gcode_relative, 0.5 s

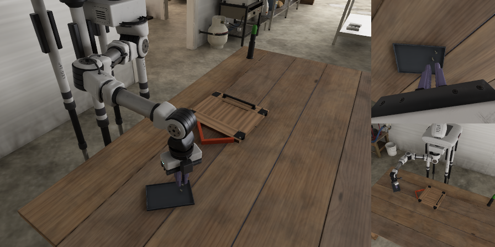R 726 -349 60, 0 0 -100, 50 87 0, 11. Base. Camera 1021 -774 672, -44 67 -60, 83 55 0

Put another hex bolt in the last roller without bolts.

G91 G1 X-2.2 Y1.5 Z-37.7 A0.0 B0.0 C1.8 S10.7
